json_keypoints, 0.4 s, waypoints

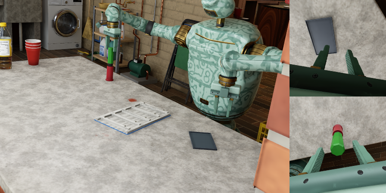R 381 -564 955, 0 0 -100, 0 -100 0, 69. L 421 320 893, 1 0 -100, -54 84 0, 40. Base. Camera 1526 1160 1415, -60 -72 -34, -79 61 9
{"right": {"points": [381.0, -564.2, 1075.2, 381.1, -519.7, 955.2, 380.8, -608.9, 955.2]}, "left": {"points": [420.2, 319.4, 1013.2, 405.2, 345.4, 893.2, 437.4, 294.5, 893.2]}, "base": [0.0, 0.0, 0.000]}

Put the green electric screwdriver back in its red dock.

{"right": {"points": [381.9, -563.4, 1120.0, 380.4, -519.1, 1000.0, 380.3, -607.6, 1000.0]}, "left": {"points": [421.0, 320.0, 1013.7, 405.3, 345.8, 893.6, 438.1, 294.5, 893.7]}, "base": [-0.1, -0.1, 0.000]}
